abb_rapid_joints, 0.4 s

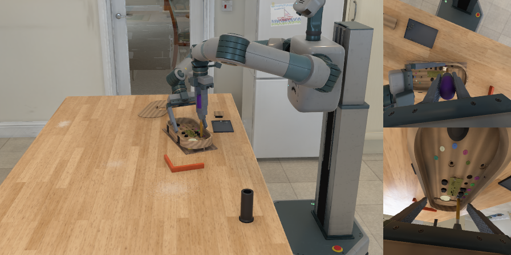R joints 87 26 -99 89 -52 52 116, 587 58 828, -24 67 -70, -94 -34 0, 128. L joints 112 25 -109 109 -72 74 -72, 539 68 908, -3 -3 -100, -50 87 -1, 34. Torso joints 588. Base. Camera 645 1947 1562, -3 -93 -36, -100 4 -1
T_ROB_R: MoveAbsJ [87.1,25.8,-99.4,89.2,-52.2,52.1,116.2], vmax, fine, tool0;
T_ROB_R: g_MoveTo 128.0;
T_ROB_L: MoveAbsJ [112.1,24.8,-108.7,108.9,-71.5,74.1,-72.1], vmax, fine, tool0;
T_ROB_L: g_MoveTo 34.4;
Set_torso [587.6];
Set_base [0.0,0.0,0.0];

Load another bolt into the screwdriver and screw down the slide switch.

T_ROB_L: MoveAbsJ [112.0,24.2,-108.6,108.2,-71.3,74.4,-72.2], vmax, fine, tool0;
T_ROB_L: g_MoveTo 24.4;
Set_base [-0.1,0.0,0.0];
